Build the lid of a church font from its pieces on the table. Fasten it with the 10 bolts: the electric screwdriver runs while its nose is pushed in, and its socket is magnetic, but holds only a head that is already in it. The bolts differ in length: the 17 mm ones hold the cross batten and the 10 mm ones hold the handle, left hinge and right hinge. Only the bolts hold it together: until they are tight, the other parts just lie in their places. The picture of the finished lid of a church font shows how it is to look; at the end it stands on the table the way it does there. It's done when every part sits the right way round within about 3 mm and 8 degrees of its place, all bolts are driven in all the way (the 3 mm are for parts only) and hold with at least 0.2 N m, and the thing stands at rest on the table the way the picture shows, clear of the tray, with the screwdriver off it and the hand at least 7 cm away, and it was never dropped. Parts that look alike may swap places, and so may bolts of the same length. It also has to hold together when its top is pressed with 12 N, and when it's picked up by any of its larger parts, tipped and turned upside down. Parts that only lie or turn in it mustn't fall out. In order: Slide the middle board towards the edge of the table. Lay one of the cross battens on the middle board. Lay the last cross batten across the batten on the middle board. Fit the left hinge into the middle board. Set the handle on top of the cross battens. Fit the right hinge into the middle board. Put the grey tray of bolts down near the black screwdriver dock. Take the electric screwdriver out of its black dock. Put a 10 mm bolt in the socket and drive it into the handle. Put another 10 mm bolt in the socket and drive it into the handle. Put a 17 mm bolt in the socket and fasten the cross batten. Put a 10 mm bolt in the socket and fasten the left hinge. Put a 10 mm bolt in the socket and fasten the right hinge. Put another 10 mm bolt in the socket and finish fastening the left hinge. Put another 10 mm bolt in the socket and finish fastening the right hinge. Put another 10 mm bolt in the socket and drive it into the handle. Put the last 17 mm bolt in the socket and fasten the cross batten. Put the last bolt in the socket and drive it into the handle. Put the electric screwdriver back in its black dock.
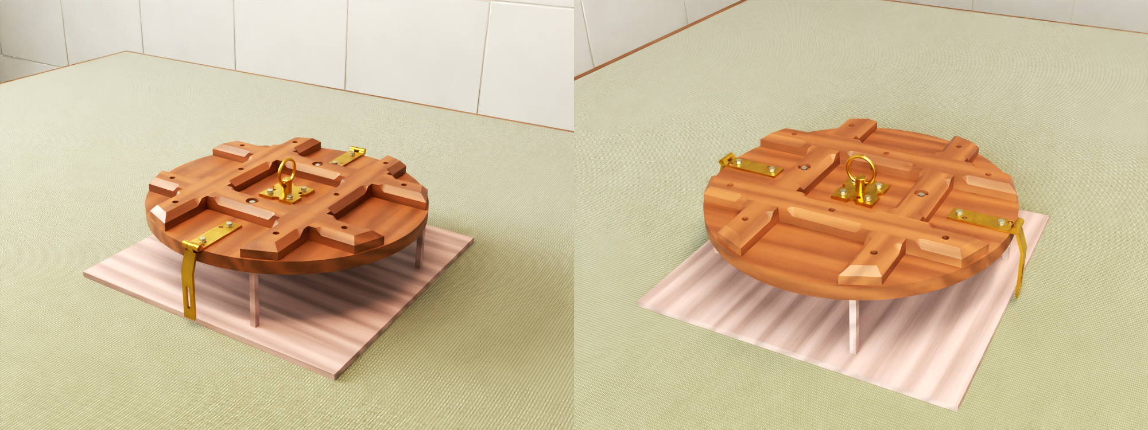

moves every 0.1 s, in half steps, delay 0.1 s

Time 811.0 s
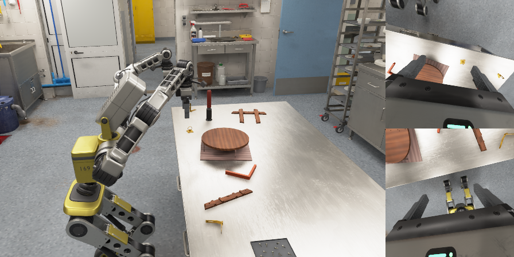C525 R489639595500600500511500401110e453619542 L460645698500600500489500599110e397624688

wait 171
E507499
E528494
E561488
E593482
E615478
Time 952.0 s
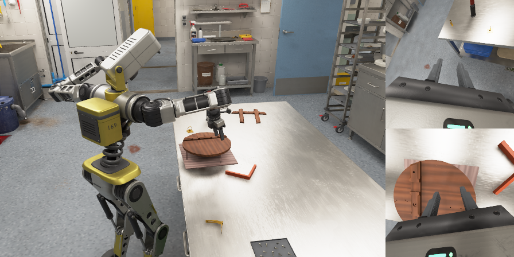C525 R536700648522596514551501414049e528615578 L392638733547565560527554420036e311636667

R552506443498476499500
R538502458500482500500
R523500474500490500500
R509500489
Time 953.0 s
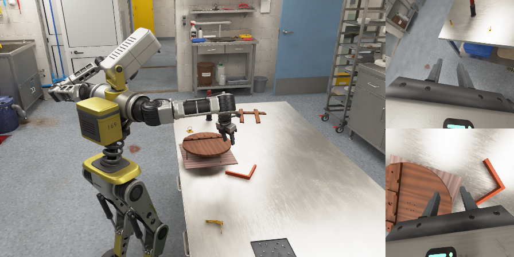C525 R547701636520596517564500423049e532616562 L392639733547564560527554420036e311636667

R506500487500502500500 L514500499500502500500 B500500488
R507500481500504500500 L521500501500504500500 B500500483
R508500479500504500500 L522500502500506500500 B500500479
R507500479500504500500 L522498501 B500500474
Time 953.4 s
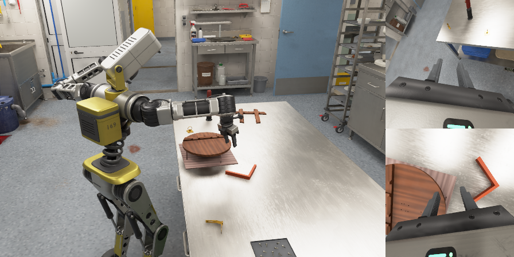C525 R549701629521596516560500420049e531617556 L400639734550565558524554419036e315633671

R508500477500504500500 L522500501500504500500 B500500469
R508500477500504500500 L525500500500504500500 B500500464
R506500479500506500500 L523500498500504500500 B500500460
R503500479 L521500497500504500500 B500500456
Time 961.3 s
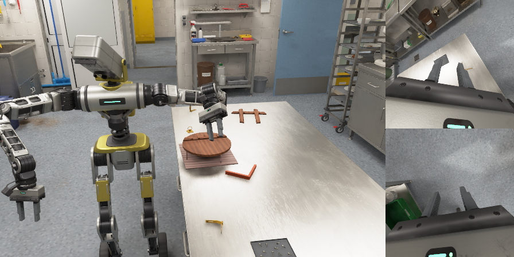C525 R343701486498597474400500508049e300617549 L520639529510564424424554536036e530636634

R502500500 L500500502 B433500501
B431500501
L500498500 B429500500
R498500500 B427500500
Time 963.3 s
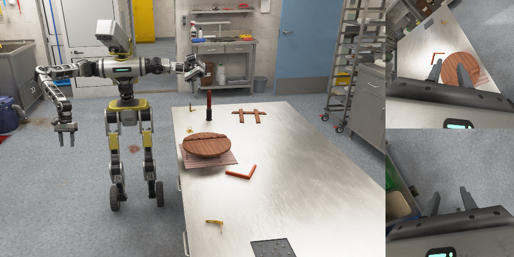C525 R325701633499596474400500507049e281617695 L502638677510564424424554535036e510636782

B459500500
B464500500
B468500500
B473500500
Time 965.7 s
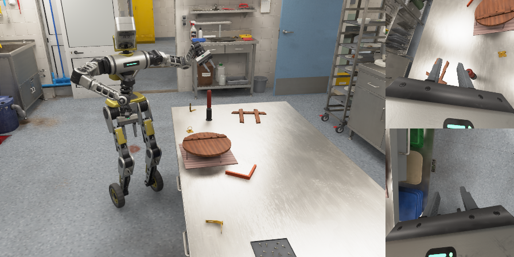C525 R406701654513597477412500452049e334618685 L530639787550564442417554489036e482643874

R450500491500510500500 L493498450500508500500
R472500496 L494500471500506500500
R490500499 L499500489
R497500501500500500500
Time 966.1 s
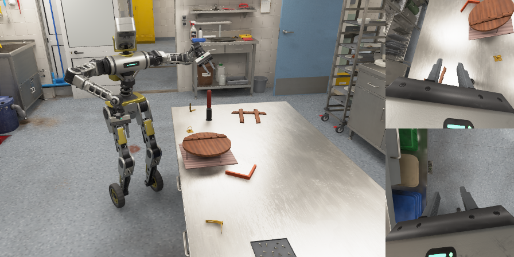C525 R397701652511597476410500457049e328618686 L529638778546565439416554493036e485637872

hold
R500500500 L500500500
hold
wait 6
E511497
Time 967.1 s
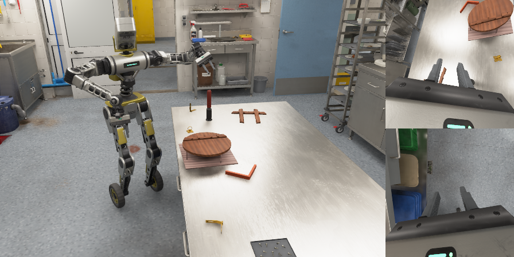C525 R397701652511597476410500457049e328618686 L529638778546565439416554494036e486637872

E534492
E565484
E597476
E624470
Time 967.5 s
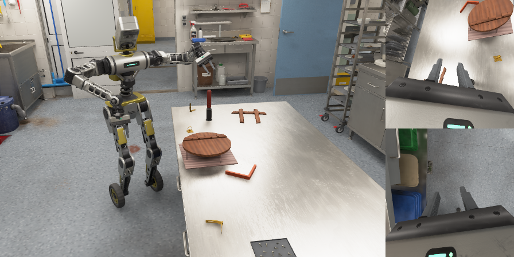C525 R397701652511597476410500457049e328618686 L529638778546565439416554494036e486637872

E643465
E653463
E651463
E639466
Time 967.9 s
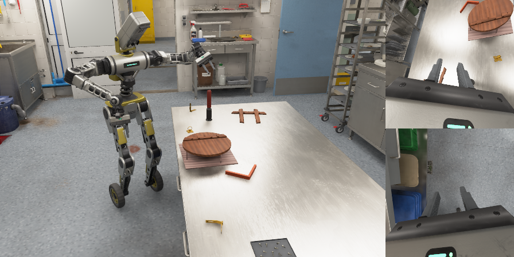C525 R397701652511597476410500457049e328618686 L529638778546565439416554494036e486637872

E618471
E589478
E554487
hold
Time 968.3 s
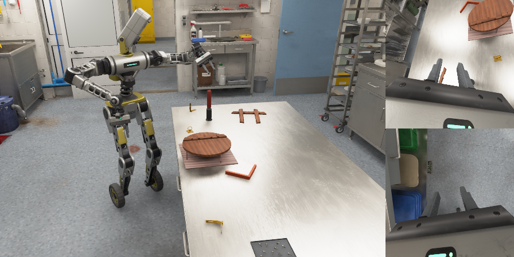C525 R397701652511597476410500457049e328618686 L529638778546565439416554494036e486637872

hold
hold
hold
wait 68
L500500500500500500504
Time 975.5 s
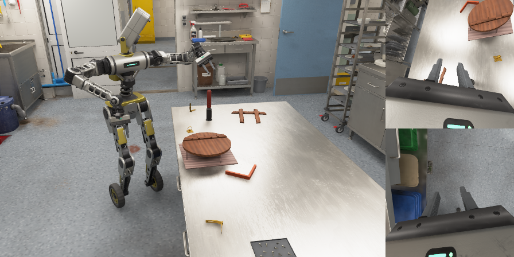C525 R397701652511597476410500457049e328618686 L529638778546565439416554494036e486637872

L503502512500496502500
L506506528498492504500
L513512553496484508500
L520518579495476512503
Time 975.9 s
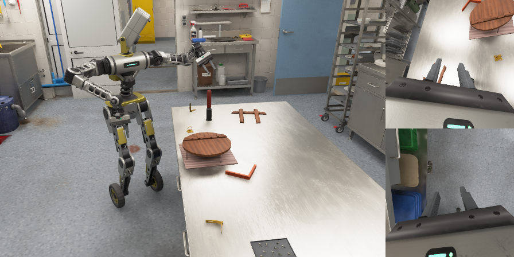C525 R397701652511597476410500457049e328618686 L530639782547565440415552490040e484639873

L525520596495470514500
L527518600493468514504
L533520598493466514500
L541524596491462516504e469530510
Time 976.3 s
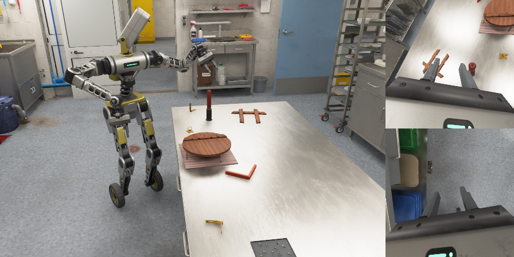C525 R397701652511597476410500457049e328618686 L535643802553567448415543468047e477652876

L553526589489458515500
L564528584489454515504
L574532568487452513500
L583538553487452511504
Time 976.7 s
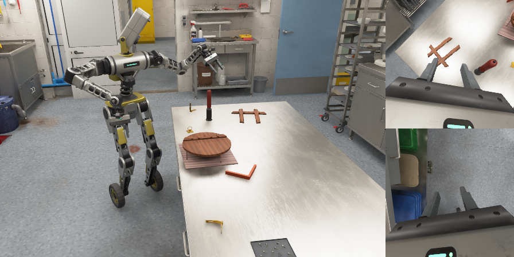C525 R397701652511597476410500457049e328618686 L547649821559570460426529440055e472657877

L588544533487454509500
L591546517485454509500
L590552503486458507500
L589560493488462503500
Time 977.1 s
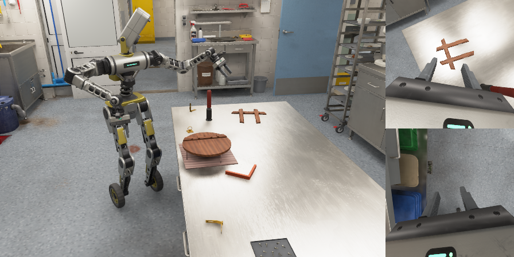C525 R397701652511597476410500457049e328618686 L566659827565572474449516416059e476655875

L581566482490468501500
L572566472490474499506
L558556473492480500500e537442480
L543544480494484500500
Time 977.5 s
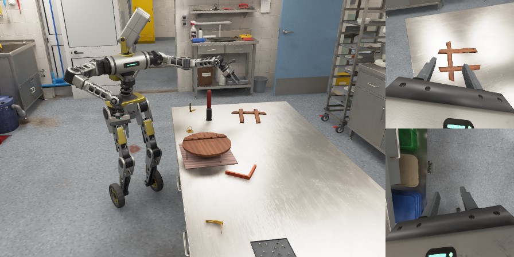C525 R397701652511597476410500457049e328618686 L583673823568571483469508405065e484647871

L537536486494486500497e525476473
L537534488494488500500
L541540484494486500500
L545546476494484500500
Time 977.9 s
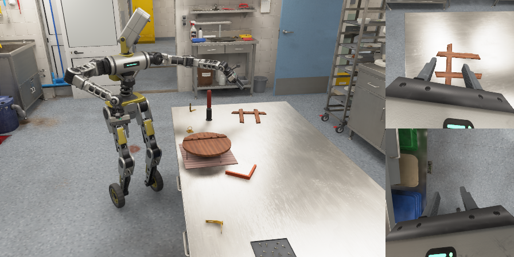C525 R397701652511597476410500457049e328618686 L591681821569571488479504402062e490642865

L546548472494484500500
L535538478496488500500
L523524487498492498500
L512510497500496498500
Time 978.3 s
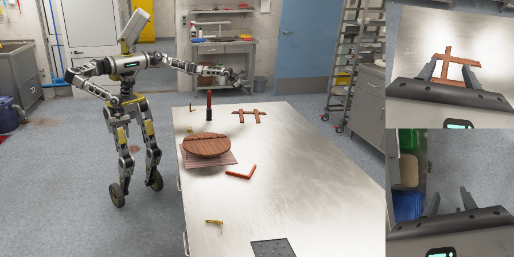C525 R397701652511597476410500457049e328618686 L600691816570571492489500401062e494651849

hold
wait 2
L500500500
R500506500 L500506500
R500520500e500520500 L500520500e498522498
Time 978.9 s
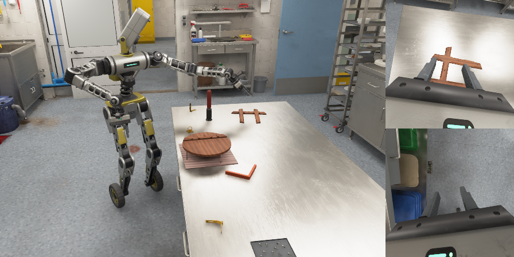C525 R397701652511597476410500457049e328618686 L601691815570571493490500400062e495652846

R500536500e500536500 L500536500e500540498
R500548500e498550500 L500548500e500552500
R500552500e498556500 L500554500e500556502
R500560500e500562500 L500562500e500564502
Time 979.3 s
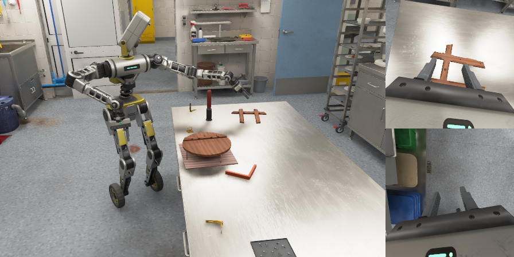C525 R397708652511597477410500457049e328625686 L601698815570571493490500400062e495659846

R500564500e500564500 L500564500e502568502
R500564500e500564502 L500564500e504568506
R500558498e500560502 L502558500e506566508
R500550500e500550502 L502548500e507558510
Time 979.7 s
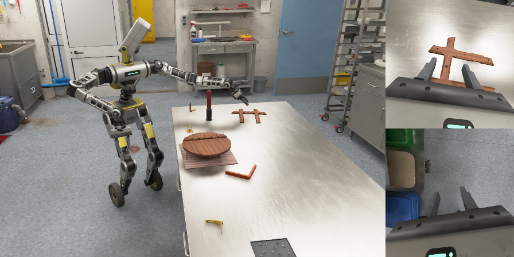C525 R397721652511597476410500457049e328639685 L600712815571570493490500401062e494672844

R500536500 L502536498e509548513
R500522500 L502522500e509534513
Re502506502 L500508500e507518512
hold
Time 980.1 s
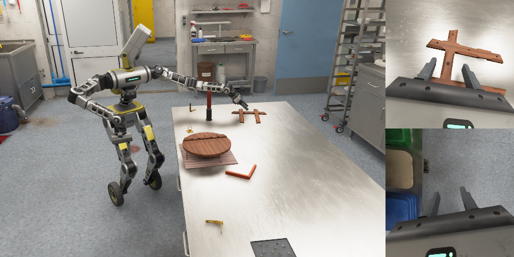C525 R396730652511597477410500457049e327648686 L601721815571571493490500400062e495682846

hold
L500500500
hold
hold
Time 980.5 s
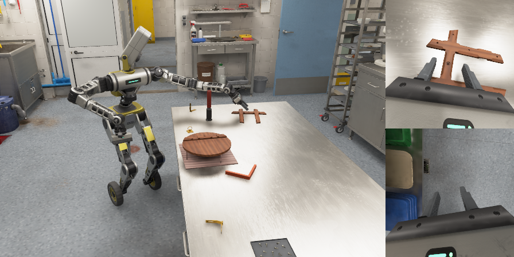C525 R396730652511597476410500457049e328647686 L601720815570571493490500400062e495682846

hold
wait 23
L502504500
L504510498
L506520498
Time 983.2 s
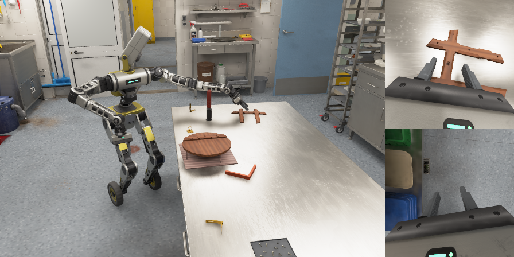C525 R396730652511597476410500457049e328647686 L601721815570571493490500400062e495682845

L510530501
L512534501
L512528499
L510518501
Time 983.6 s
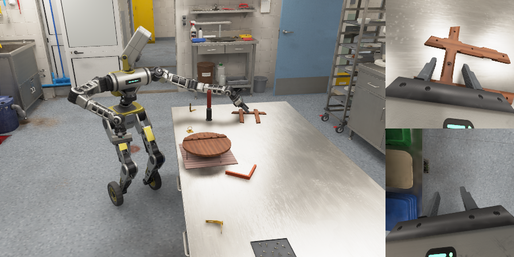C525 R397730652511597476410500457049e328647686 L603727815570571493490500401062e496683840

L506512498502500500500
hold
hold
hold
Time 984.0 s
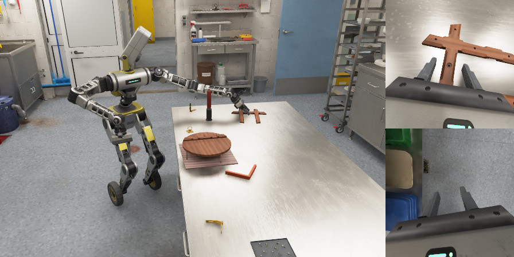C525 R397730652511597476410500457049e328647686 L604729815570571493490501401062e496683837

hold
L500502500500500500460
L500500500500500500460
L500500500500500500460
hold
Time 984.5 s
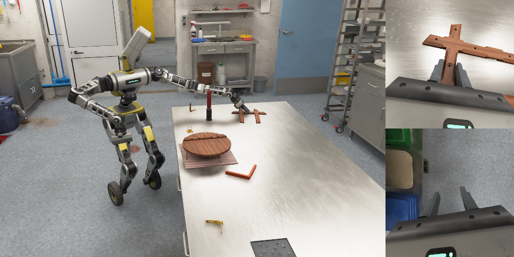C525 R397730652511597476410500457049e328647686 L604729815570571494490501400030e496683837

L500498500
L500494500
L500482500
L500464502
L500446502
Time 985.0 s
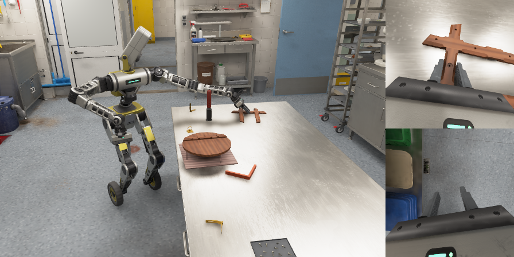C525 R397730652511597476410500457049e328647686 L604727815570571494490501401030e496683838

L500432502
L500434500
L502450500
L502472500
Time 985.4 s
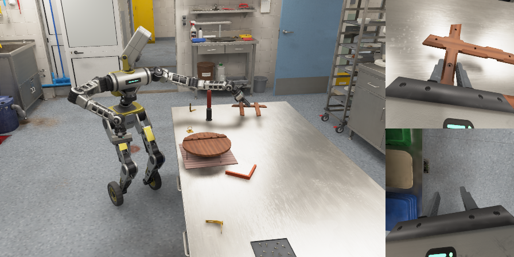C525 R397730652511597476410500457049e328647686 L604714815570571494490501401030e497679842

hold
hold
hold
hold
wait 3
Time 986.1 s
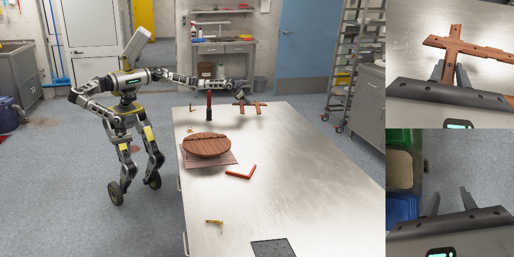C525 R397730652511597476410500457049e328647686 L604712815570571494490501401030e497677842

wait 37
R500496500 L500494498
R500486500e500486500 L500484498
R500472500e500472500 L498472500e498476500
R500460502e500458500 L498460502e498462500
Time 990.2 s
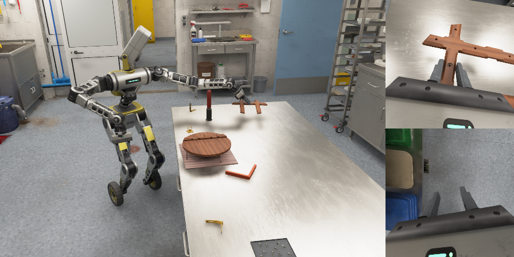C525 R397728652511597476410500457049e328646686 L604710815570571494490501401030e497676842

R500450502e500448500 L500450500e500450500
R500440500e500440500 L500438500e500438500
R500436500e500436500 L500434500e498434500
R500434500e500432498 L500432500e496430498
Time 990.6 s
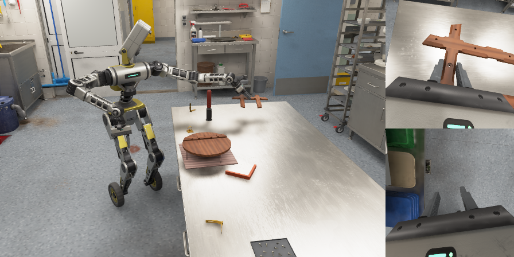C525 R397716652511597476410500457049e328635686 L604698815570571494490501400030e498666842

R500436500e500434498 L500434500498500498500e496430496
R500440500e500438496 L498438500e492434494
R500448500e500446496 L498446500e493440490
R500458500e500456494 L498456502e493448488
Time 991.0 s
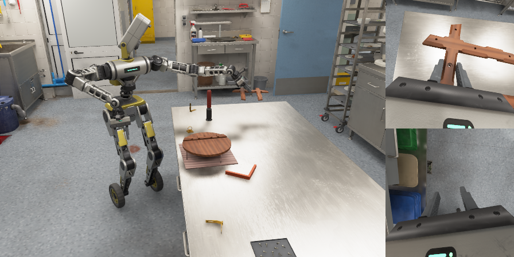C525 R397701652511596476410500457049e328619686 L604683815570571494490501400030e498651844

R500472500e498470494 L498472502e491462487
R500486500 L498486500e493476488
Re498496496
Le496496494
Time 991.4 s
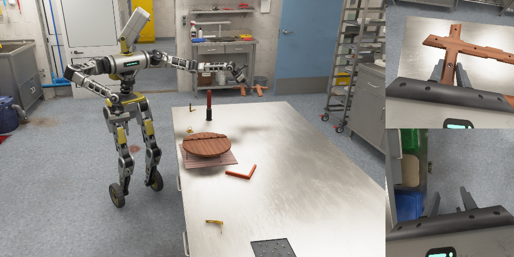C525 R397697652511597476410500457049e328614686 L604679815571571493490501401030e498646843

hold
hold
hold
hold
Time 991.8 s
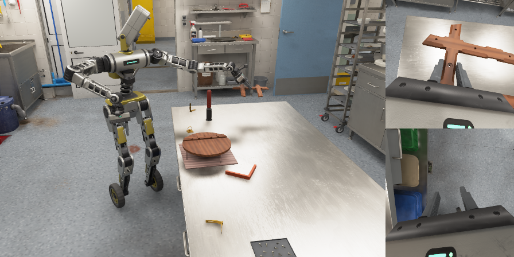C525 R397697652511597476410500457049e328615686 L604679815571570493490501400030e497646842

L500498500
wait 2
B500500498
R492500498500502500500 L501498488500502500500 B500500490
R474500497500504500500 L502498462500504500500 B500500476
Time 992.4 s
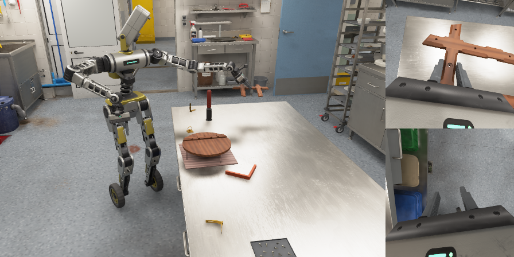C525 R396697652511597476410500457049e327615686 L604679815571570493490501401030e497646842

R452500494500508500500 L499498428500508500500 B500500461
R438502495500512500500 L496496406500512500500 B500500448
R436502499500512500500 L491496404500512500500 B500500438
R444500503500510500500 L488498417500510500500 B500500431
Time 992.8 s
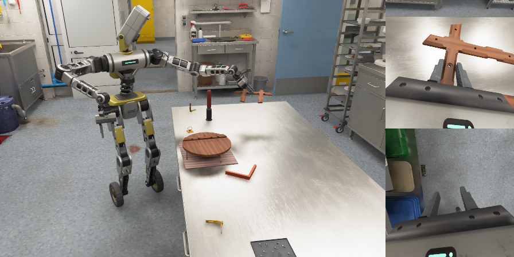C525 R372697651507596475404500472049e308615694 L603680778568571482474501404030e501645820

R456500506500508500500 L487498437500508498500 B500500428
R473500506500506500500 L490498459498506498500 B500500428
B500500431
R504498499500500500500 L502498506 B500500438
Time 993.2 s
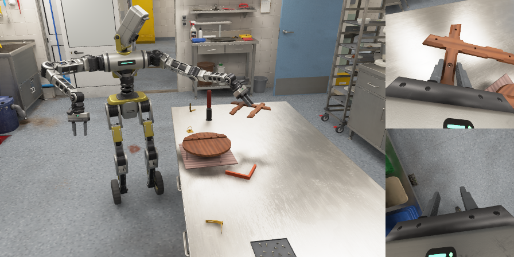C525 R330697658500596474400500500049e280616716 L588679717561571464449501414030e500644784

R519500494500496500500 L511498528500496500500 B500500448
R534500487500492500500 L526498550500492500500 B500500461
R546500480500490500500e534492468 L538500569500490500500 B500500475
R557498476500490500500 L545500580498490501500 B500500489
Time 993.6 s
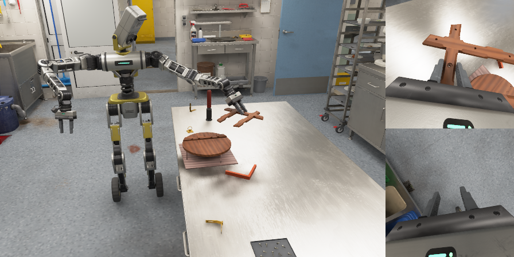C525 R311698666497596474401500513049e269616730 L574679689556570456438501422030e497645768

R559496474500488500500 L546500582498488501500
R549498481500490500500 L536498571498490501500
R530500488500494500500 L520500546500494500500
R514502493 L510498522
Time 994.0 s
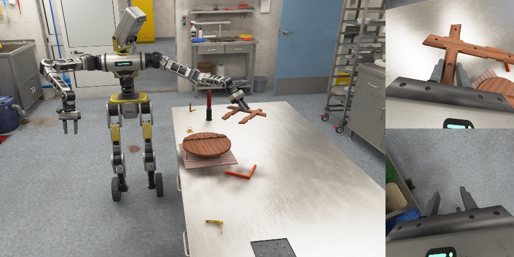C525 R320697662498596474400500507049e276615725 L581679702558570459442500418030e501646778

L503498505500498500500
R500500500 L500498500
hold
hold
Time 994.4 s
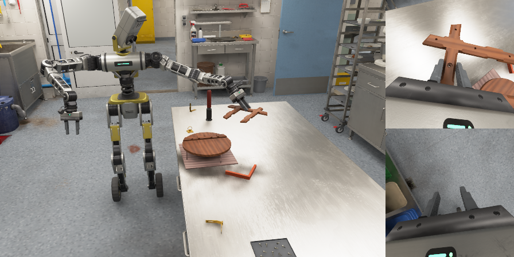C525 R322697661499597474400500506049e278615724 L582679704559570460444501417030e502646780

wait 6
B503500500
B510500500
B519500500
B529500501
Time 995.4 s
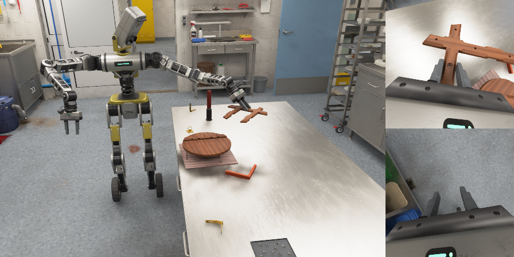C525 R322697660499596474400500506049e278615722 L583679703559570460444501417030e502646778

B539500501
R501502497 L501500502 B547500501
L499500498 B554500500
B559500500
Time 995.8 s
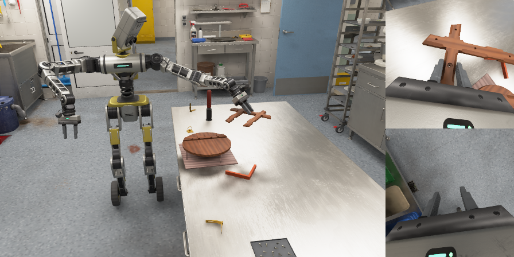C525 R325697644499596474400500506049e280615706 L585679688559570460444501417030e504646763

R500500500 B563500501
L501500502 B567500501
R502500499 L502500504 B569500501
B569500501
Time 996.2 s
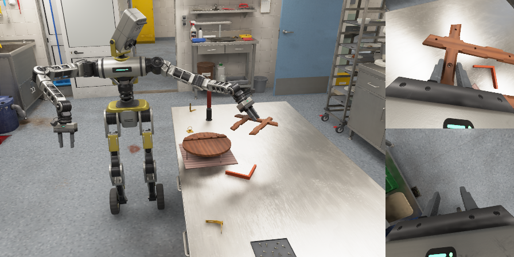C525 R330697613499596474400500506049e286615672 L590679658559570461444501417030e510646729

B567500501
B565500501
L500498500 B561500501
B555500501
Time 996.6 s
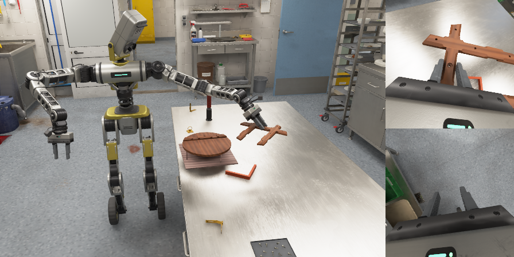C525 R334697588499597474400500505049e289615650 L594679633559570461444501417030e513646708

B548500500
R497498504 L498496501 B541500500
B533500501
L500498500 B524500501
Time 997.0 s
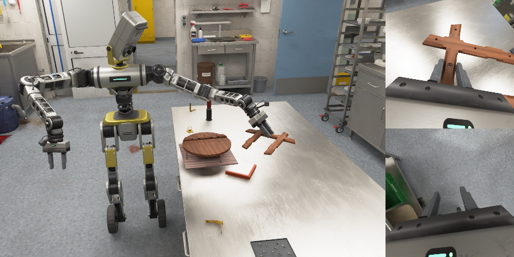C525 R338697566499597474400500505049e293615628 L598679612559570461444501417030e516646686

L500498500 B514500500
R501498502 L499498503 B505500502
R510498498500498500500 L506496517500498500500 B500500514
R531498490500494500500 L521496550498494501500 B499500532
